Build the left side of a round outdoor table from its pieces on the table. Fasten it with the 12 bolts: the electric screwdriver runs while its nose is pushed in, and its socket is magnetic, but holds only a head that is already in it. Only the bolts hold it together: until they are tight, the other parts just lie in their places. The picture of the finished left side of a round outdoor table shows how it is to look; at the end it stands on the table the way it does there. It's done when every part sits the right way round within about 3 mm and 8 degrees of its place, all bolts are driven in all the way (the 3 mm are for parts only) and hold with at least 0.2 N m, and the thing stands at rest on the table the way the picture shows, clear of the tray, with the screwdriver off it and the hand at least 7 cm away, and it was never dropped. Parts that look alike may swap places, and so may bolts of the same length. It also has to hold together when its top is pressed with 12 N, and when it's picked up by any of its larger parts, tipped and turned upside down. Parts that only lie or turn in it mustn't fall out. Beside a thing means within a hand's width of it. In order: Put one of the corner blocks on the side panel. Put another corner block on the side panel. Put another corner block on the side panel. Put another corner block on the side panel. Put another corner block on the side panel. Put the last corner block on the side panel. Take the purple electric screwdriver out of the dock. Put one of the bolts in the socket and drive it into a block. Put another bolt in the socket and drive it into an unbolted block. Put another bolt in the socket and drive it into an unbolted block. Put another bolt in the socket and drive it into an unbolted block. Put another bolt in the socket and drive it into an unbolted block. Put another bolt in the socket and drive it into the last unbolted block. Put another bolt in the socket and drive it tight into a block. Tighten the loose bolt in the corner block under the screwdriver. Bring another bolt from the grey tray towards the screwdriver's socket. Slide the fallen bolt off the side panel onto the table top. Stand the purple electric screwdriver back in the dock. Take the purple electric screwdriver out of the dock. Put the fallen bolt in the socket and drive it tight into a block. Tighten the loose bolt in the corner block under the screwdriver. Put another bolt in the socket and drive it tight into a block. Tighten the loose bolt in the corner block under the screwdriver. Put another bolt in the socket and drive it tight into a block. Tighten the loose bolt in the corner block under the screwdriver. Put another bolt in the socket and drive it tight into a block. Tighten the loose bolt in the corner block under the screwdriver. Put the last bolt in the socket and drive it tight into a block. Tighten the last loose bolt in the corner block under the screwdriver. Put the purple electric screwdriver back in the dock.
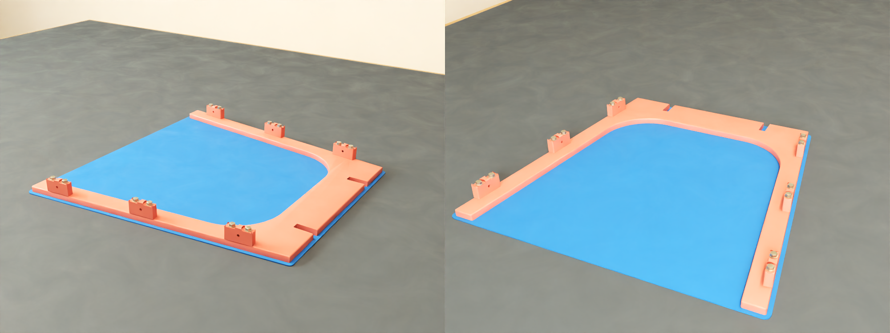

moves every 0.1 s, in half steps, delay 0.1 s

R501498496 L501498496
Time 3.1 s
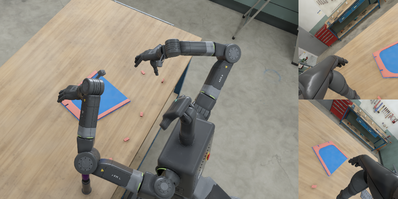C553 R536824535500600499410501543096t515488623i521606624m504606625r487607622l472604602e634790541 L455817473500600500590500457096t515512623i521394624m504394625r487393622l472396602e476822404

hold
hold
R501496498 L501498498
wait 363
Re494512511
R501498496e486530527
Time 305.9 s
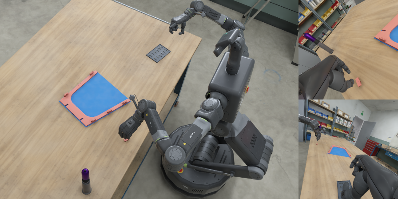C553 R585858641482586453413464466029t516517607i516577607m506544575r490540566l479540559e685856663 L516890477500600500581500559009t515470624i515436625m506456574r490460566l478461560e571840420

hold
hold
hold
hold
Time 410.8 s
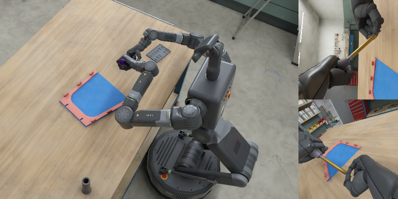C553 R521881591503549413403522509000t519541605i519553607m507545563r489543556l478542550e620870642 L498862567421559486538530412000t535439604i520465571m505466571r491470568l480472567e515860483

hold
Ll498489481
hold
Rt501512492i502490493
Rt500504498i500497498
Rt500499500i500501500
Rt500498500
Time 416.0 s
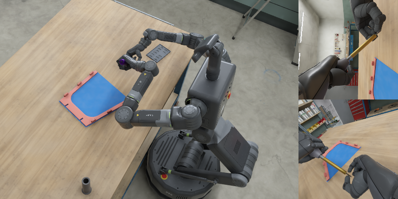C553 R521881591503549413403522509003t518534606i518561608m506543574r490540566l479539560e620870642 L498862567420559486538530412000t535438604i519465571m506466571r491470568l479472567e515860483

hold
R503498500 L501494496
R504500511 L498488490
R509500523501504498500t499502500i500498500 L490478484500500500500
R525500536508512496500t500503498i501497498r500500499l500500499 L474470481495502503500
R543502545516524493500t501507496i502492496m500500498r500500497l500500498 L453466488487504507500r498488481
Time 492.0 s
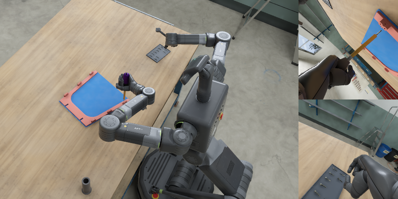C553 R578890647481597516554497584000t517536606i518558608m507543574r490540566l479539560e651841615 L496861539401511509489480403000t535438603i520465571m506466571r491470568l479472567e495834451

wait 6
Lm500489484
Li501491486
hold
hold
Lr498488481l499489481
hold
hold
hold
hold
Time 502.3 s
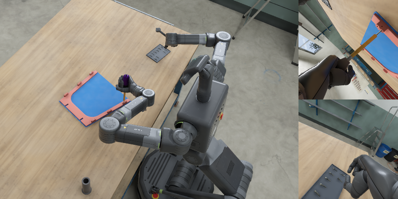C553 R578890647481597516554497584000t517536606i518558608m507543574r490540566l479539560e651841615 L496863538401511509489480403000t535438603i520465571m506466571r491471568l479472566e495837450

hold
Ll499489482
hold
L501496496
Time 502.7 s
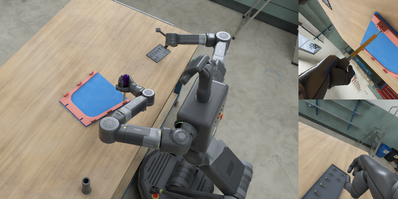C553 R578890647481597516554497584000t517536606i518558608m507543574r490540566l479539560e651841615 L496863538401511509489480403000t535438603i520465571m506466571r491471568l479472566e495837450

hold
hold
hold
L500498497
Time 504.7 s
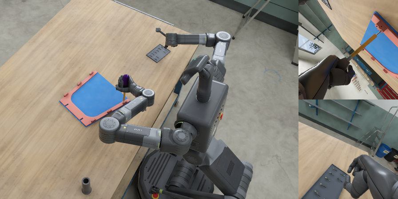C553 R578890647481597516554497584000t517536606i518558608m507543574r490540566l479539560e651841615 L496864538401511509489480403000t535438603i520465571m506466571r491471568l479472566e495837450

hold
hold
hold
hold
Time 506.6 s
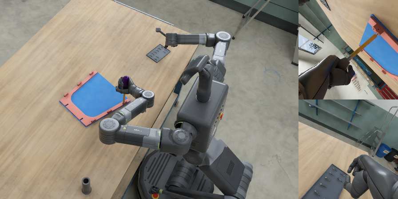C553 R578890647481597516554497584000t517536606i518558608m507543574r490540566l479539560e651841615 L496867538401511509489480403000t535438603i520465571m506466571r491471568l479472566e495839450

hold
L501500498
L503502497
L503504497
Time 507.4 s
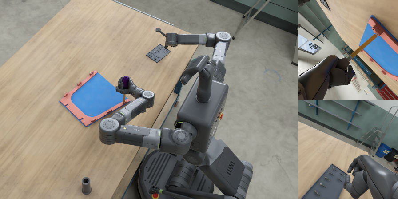C553 R578890647481597516554497584000t517536606i518558608m507543574r490540566l479539560e651841615 L496867538401511509489480403000t535438603i520465571m505466571r491471568l479472566e495840450

hold
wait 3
L501500496500500500500l498489482
L501504496500500503500
L501508496
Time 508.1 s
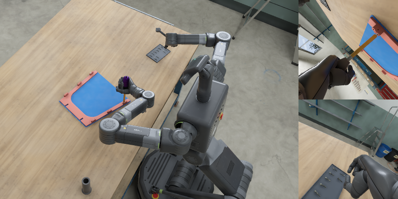C553 R578890647481597516554497584000t517536606i518558608m507543574r490540566l479539560e651841615 L497867538401510509489480403000t535438603i519465571m505466571r491471568l479472566e495840450

L500510497
L498508496l499489482
L498508496
L498506496
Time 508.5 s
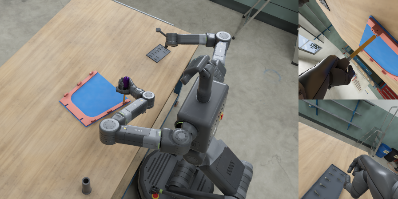C553 R578890647481597516554497584000t517536606i518558608m507543574r490540566l479539560e651841615 L497867538401510509489480403000t535438603i519465571m505466571r491471568l479472566e495840450

L498506496r499487482
L499504494
hold
hold
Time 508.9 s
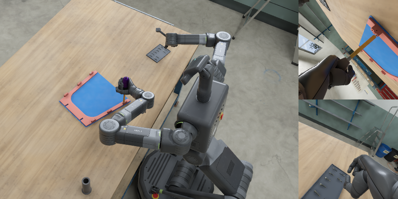C553 R578890647481597516554497584000t517536606i518558608m507543574r490540566l479539560e651841615 L496868538401511509489481402000t535438603i519465571m505466571r491471568l479472566e495841449

L501504496i502492485
hold
L503504497
hold
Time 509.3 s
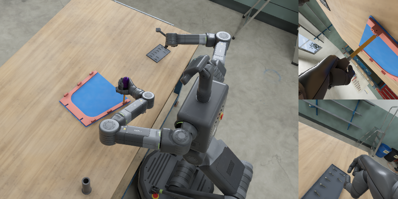C553 R578890647481597516554497584000t517536606i518558608m507543574r490540566l479539560e651841615 L496868538401511509489481402000t535438603i520465571m505466571r491471568l479472566e495841449

L503506500
Ll499489482
hold
hold
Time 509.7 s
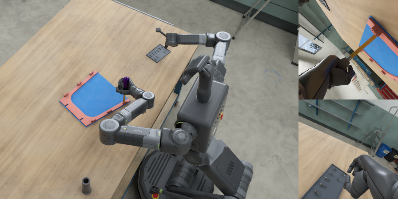C553 R578890647481597516554497584000t517536606i518558608m507543574r490540566l479539560e651841615 L496868538401510509489481402000t535438603i520465571m505466571r491471568l479472566e495841450

L500504497
hold
L500506497
L500504497
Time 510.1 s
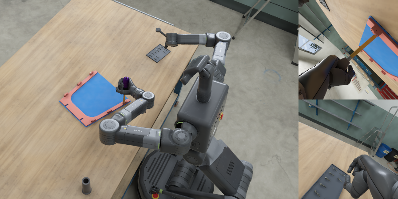C553 R578890647481597516554497584000t517536606i518558608m507543574r490540566l479539560e651841615 L496868538401510509489480403000t535438603i520465571m505466571r491471568l479472566e495841450

hold
L500504497500500503500
hold
hold
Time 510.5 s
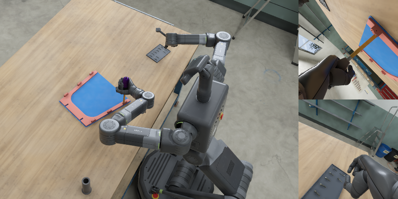C553 R578890647481597516554497584000t517536606i518558608m507543574r490540566l479539560e651841615 L496868538401510509489481403000t535438603i520465571m505466571r491471568l479472566e495841450

hold
hold
hold
hold
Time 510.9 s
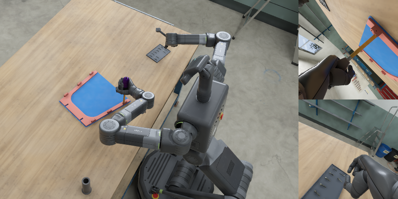C553 R578890647481597516554497584000t517536606i518558608m507543574r490540566l479539560e651841615 L496868538401510509489481403000t535438603i520465571m505466571r491471568l479472566e495841450

hold
hold
Li501492486
hold
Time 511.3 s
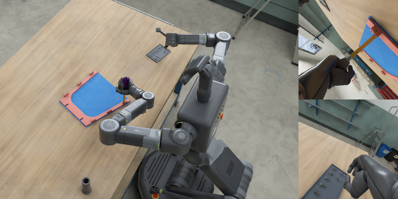C553 R578890647481597516554497584000t517536606i518558608m507543574r490540566l479539560e651841615 L496868538401510509489481403000t535438603i520465571m505466571r491471568l479472566e495841450

hold
hold
hold
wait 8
L500502497
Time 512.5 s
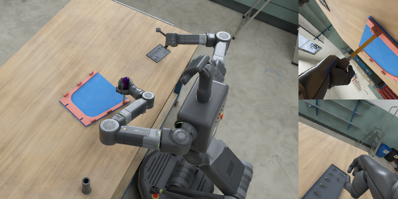C553 R578890647481597516554497584000t517536606i518558608m507543574r490540566l479539560e651841615 L496868538401510509489481403000t535438603i520465571m505466571r491471568l479472566e495841450

L501500496499496502500
L501496496500492500500
L501494496500492500500
L501494496
L503490497500498500500
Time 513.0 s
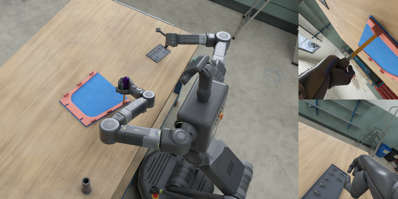C553 R578890647481597516554497584000t517536606i518558608m507543574r490540566l479539560e651841615 L496868538401511506492480402000t535438603i520465571m505466571r491471568l479472566e496841451

L503486497
L500486497
L500490497i501492485
hold
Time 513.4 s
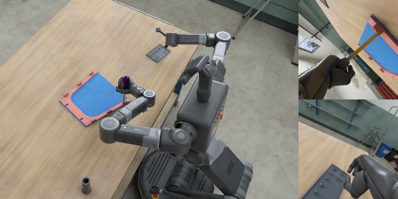C553 R578890647481597516554497584000t517536606i518558608m507543574r490540566l479539560e651841615 L496867537401510505494480402000t535438603i520465571m505466571r491471568l479472566e496841452

L500494497
hold
hold
hold
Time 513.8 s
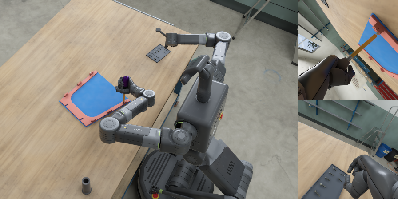C553 R578890647481597516554497584000t517536606i518558608m507543574r490540566l479539560e651841615 L496866537401510504494480402000t535438603i520465571m505466571r491471568l479472566e496840451

hold
hold
hold
hold
Lm500489485
hold
hold
hold
hold
hold
hold
hold
hold
hold
hold
hold
hold
hold
hold
hold
hold
hold
hold
hold
Lm499489484
hold
hold
hold
hold
hold
hold
hold
Li502492486
Lm500489484
Lr498488481
hold
hold
hold
hold
hold
hold
hold
hold
Lr499487482
Li501492485
hold
hold
hold
Lm500489484
hold
hold
hold
hold
hold
hold
hold
hold
Lr498487482
hold
hold
hold
hold
hold
hold
hold
hold
hold
hold
hold
hold
hold
Lr499487483
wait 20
Li501491486
hold
hold
hold
hold
hold
Lr498487482
hold
R501504498t500497500i500503500 L503490497
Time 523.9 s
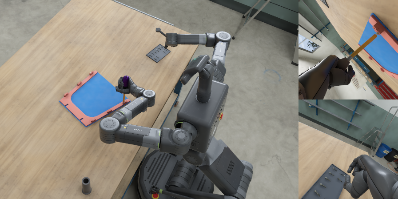C553 R578890647481597516554497584000t517536606i518558608m507543574r490540566l479539560e651841615 L496866537401510504494480402000t535438603i520465571m505466571r491471568l479472566e496840451

R503516497 L503480497
R503528497 L503470497
R504534498 L503466497
R504532498500502500500 L501468498e499478502
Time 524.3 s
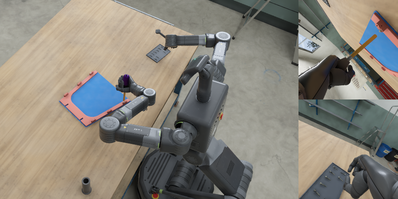C553 R578894647481597516554497584004t517533606i518561608m507543574r490540566l479539560e651841615 L496862537401510505494480402000t535438603i520465571m505466571r491471568l479472566e496839451

R504524498 L500474497
R503512497 L500482497
R503504497 L501488498i501492485
R501500498
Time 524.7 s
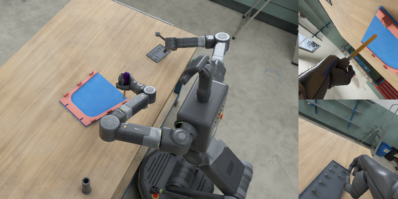C553 R578899647482597516554497584004t517533606i518561608m507543574r490540566l479539560e651843615 L496858537401510505493480402000t535438603i520465571m505466571r491471568l479472566e495836451

hold
R501498498
hold
hold
Lr499487482
hold
hold
hold
hold
hold
Li502492485
hold
hold
hold
hold
hold
hold
hold
hold
Li501492485
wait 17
Lr498487482
hold
hold
hold
hold
hold
hold
hold
hold
hold
hold
hold
hold
R498500499
R496508499500498500500
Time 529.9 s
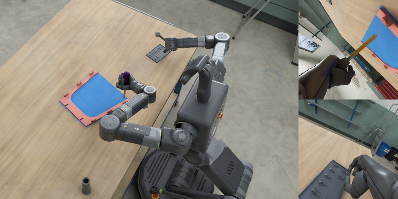C553 R578899647482597516554497584004t517533606i518561608m507543574r490540566l479539560e651843615 L496858538401510504494480402000t535438603i520465571m505466571r491471568l479472566e495835451

R493514499500496500500
R490516502500496500500 Ll500489482
R490516502502496501500
R494512501
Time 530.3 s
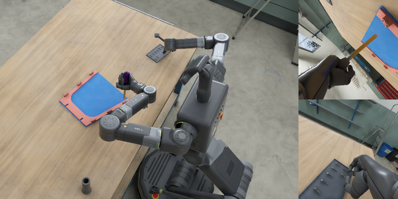C553 R577902648481597515553497585004t517533606i518561608m507543574r490540566l479539560e650844615 L496858538401510504494480402000t535438603i520465571m505466571r491471568l479472566e495835451

R498506499500498500500 Ll499489482
R498500499
R498502499
R498504499
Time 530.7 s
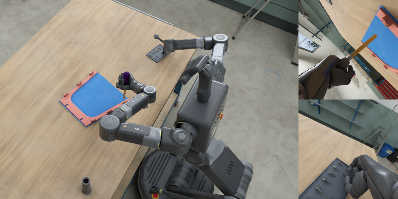C553 R576904648481597515551497586004t517533606i518561608m507543574r490540566l479539560e649845615 L496858538401510504494480402000t535438603i520465571m505466571r491471568l479472566e495835451

R501508498
R501510498 Lr499487483
R501510498
R500508497
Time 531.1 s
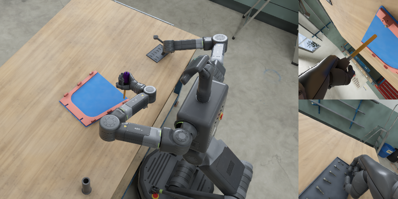C553 R576906649481597515551497586004t517533606i518561608m507543574r490540566l479539560e649846615 L496858538401510504494480402000t535438603i520465571m505466571r491471568l479472566e495835451

R500508497
R500510497 Ll498489483
R500514497
R501518498i499501501
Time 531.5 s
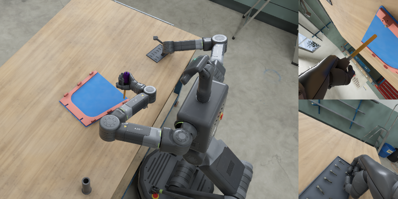C553 R576907649481597515551497586004t517533606i519560607m507543574r490540566l479539560e649847615 L496858537401510504494480402000t535438603i520465571m505466571r491470568l479472566e495835451

R501518498t500500501i499501501 Lm500490484
R503518497t501504499i500497499m500501499r500501499l500500499 L500498500
Rt501509497i501493497m500500497r500500497l500500497 Ll499489482
Rt502513495i502489495l501500497
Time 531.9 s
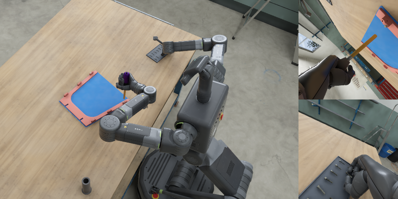C553 R575908649480597516551496586002t517534605i518559606m507543574r490540566l479539560e648847615 L496858537401510504494480402000t535438603i520465571m506466571r491470568l479472567e495835452

Rt501510496i501492497m500500497r500500497
Rt501505498i501495500m500500497r500500497l501501497
Rt501507496i501495499m500500497
Rt501506497m500500497r500500497
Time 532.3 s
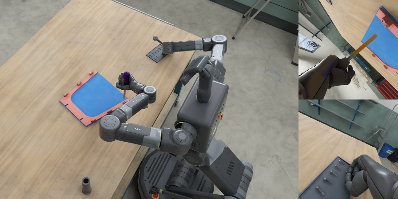C553 R576908649481597517552496586000t519541603i520553603m507543570r490540562l479539556e648847615 L496858537401510505494480402000t535438603i520465571m506466571r491470568l479471567e495835452

Rt501510494i501492497m500500497r500500497l500500498
Ri501491497m500500497l500500498 Lr498487482
Rt501512493i501489496m500500497r500501498l500500498
Rt501513493m500500497l500501498
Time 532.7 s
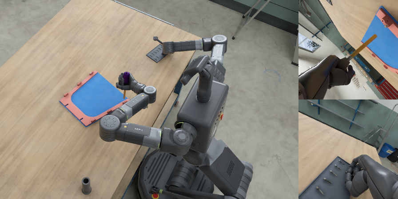C553 R576908649481597517552496585000t519542603i520553603m507543566r491540559l479540553e649847615 L496858537401510505494480402000t535438603i520465571m506466571r491470568l479471567e495835452

Rm500501498r499501499
Ri501488495r499501499
Rm500502499l500501499
Rm500501499r500501499
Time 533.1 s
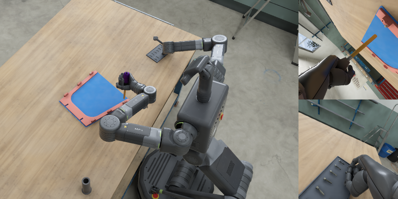C553 R576908649481597516552496585000t519542603i520553603m507544563r490541557l479541551e649847615 L496858537401510505494480402000t535438603i520465571m506466571r491470568l479471567e495835452

Ri501488495r500501499 Lr499487482
Rt501514492 Ll499490481
Rr500501499
hold
